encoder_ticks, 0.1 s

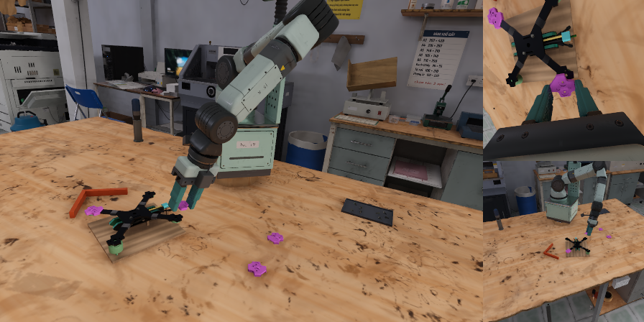R joints -108 62 -51 117 -122 -28 86, 227 338 857, 33 -11 -94, -86 -45 -24, 41. Camera 286 953 1220, -29 -88 -37, -96 29 7
821,2755,1469,3375,657,1730,3029,41

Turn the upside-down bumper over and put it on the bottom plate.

825,2758,1474,3374,661,1734,3025,31
